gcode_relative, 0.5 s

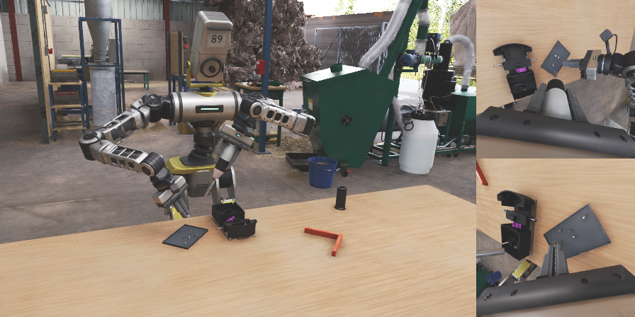R 445 -185 85, 0 49 -87, 42 -79 -45, 2. L 432 -48 250, 0 -46 -89, -31 -84 44, 36. Base. Camera 1658 -474 643, -89 35 -28, 36 93 3

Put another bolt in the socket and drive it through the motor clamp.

T1 G91 G1 X-8.4 Y11.6 Z2.4 A5.6 B-23.2 C28.6 S0.0
T2 G91 G1 X0.0 Y0.0 Z0.0 A0.0 B0.0 C0.0 S26.5
